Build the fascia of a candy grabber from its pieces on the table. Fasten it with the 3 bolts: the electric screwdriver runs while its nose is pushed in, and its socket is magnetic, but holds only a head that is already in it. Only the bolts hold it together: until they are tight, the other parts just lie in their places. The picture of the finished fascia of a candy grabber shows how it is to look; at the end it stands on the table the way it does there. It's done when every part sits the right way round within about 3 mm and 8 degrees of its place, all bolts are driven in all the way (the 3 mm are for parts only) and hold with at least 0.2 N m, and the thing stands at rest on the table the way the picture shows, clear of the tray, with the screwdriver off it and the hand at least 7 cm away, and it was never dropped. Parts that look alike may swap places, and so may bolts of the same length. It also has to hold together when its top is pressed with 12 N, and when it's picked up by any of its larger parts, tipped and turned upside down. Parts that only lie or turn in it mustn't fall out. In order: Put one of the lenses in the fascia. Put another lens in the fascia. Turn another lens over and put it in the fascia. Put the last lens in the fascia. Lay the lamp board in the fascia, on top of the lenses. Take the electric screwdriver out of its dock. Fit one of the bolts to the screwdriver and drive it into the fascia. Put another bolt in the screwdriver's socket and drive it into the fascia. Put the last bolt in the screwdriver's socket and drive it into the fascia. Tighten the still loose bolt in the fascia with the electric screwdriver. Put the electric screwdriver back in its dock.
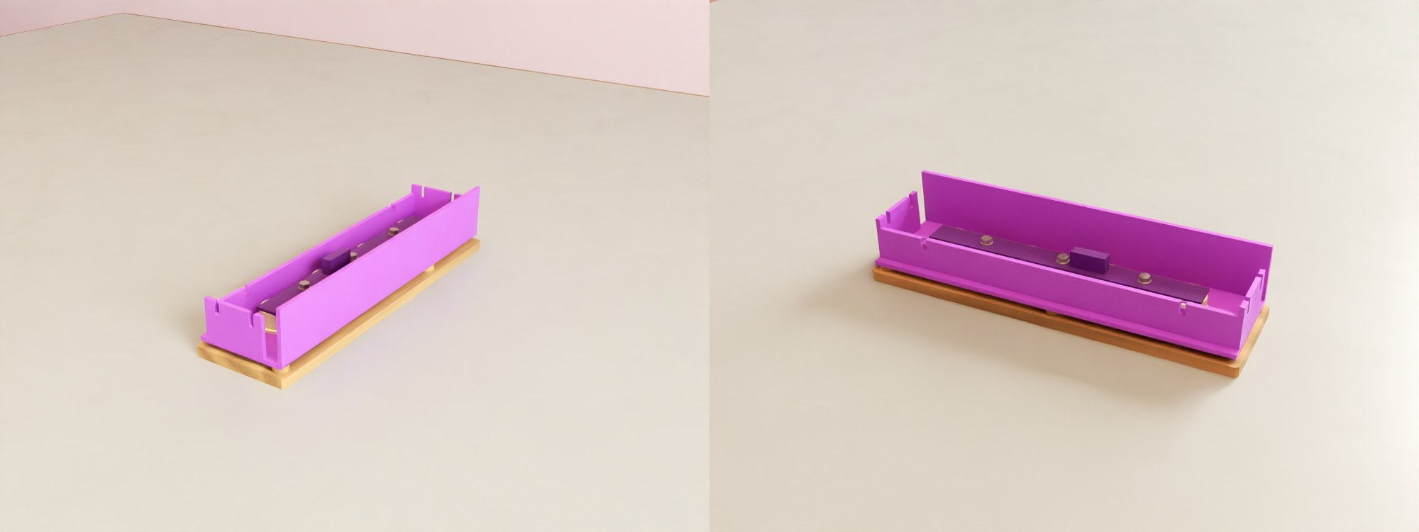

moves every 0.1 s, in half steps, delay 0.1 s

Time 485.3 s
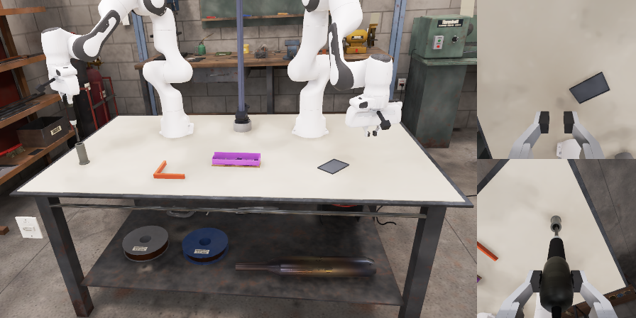C526 R310601609497600498425499566035e391509689 L619634556500600501401500490018e591512645

R500524500
R500530500
R502542500
R500552500
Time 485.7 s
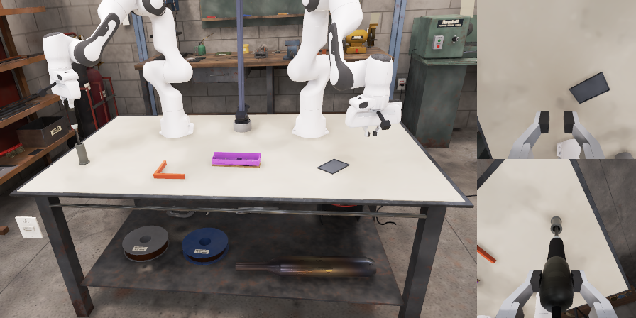C526 R310607609497600498425499566035e390509686 L619634556500600501401500490018e591512645

R500556502
R499554504
R499540502
R500528500
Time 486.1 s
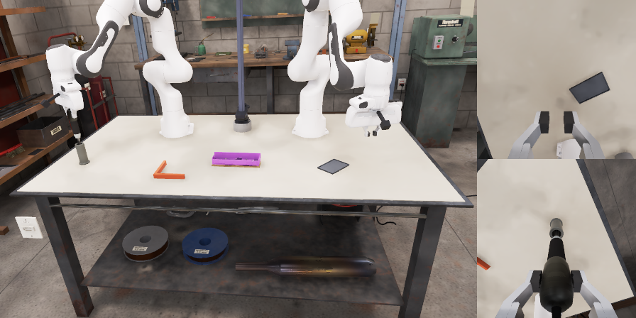C526 R310619609497600498425499566035e389510679 L619634556500600501401500490018e591512645

R500516500
R502514500
R500508500
R500506500
